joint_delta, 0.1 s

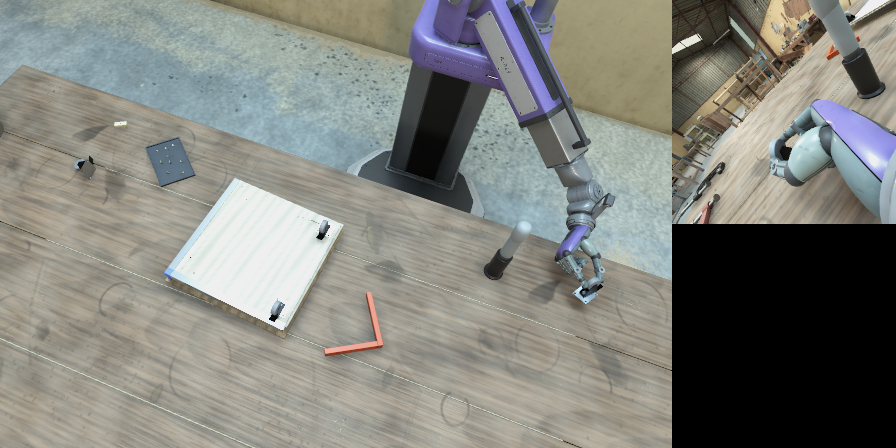R joints -59 57 102 -101 -55 -150, 529 464 84, 74 65 -18, 65 -76 -7, 10, tips 14 25 122, 16 66 123, 7 33 70, -8 29 64, -17 31 57. Torso joints 690. Base. Camera 1231 35 1107, -51 -14 -85, -35 94 5

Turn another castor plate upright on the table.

R505496499486510420490t503522493i503478494m500500500r500500499l501500501
